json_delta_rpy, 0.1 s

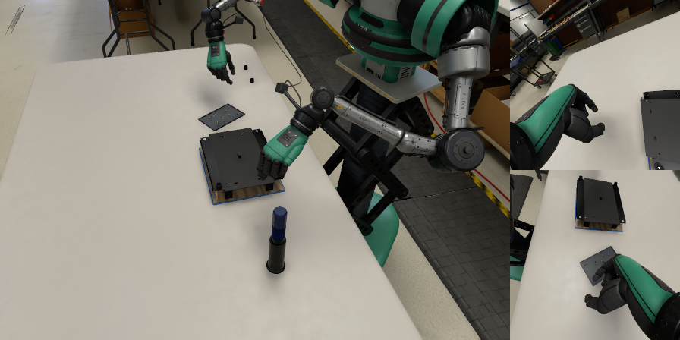R 334 -389 117, -43 -5 -90, 60 73 -33, 19, tips 15 23 124, 15 70 125, 7 44 74, -10 41 65, -21 39 59. L 502 171 174, 11 -12 -99, -96 -29 -7, 14, tips 15 -26 124, 15 -68 125, 6 -44 74, -10 -40 66, -21 -39 60. Base. Camera 865 750 819, -35 -64 -68, -88 48 1

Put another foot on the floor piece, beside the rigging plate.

{"right": {"position": {"x": -13.1, "y": -16.2, "z": -10.1}, "rotation": {"roll": 2.6, "pitch": -0.3, "yaw": 1.5}, "grip": 0.00, "thumb": {"thumb_x": 0.2, "thumb_y": 5.2, "thumb_z": -1.2}, "index": {"index_x": 0.2, "index_y": -3.7, "index_z": -1.2}}, "left": {"position": {"x": -7.9, "y": 11.9, "z": 8.8}, "rotation": {"roll": 1.4, "pitch": 0.4, "yaw": -5.5}}}
